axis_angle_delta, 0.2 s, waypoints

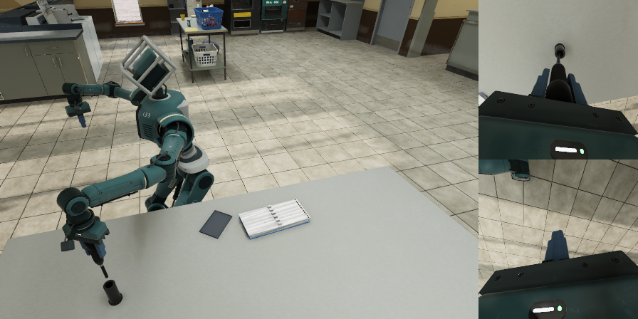R 388 -336 262, 0 0 -100, 98 19 0, 0. L 466 611 271, 0 0 -100, 72 -69 0, 35. Base. Camera 376 1312 999, -43 -70 -57, -85 52 0

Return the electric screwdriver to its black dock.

right position: 0.0 0.0 0.0
left position: 0.0 0.0 -0.4; gripper: 0.0
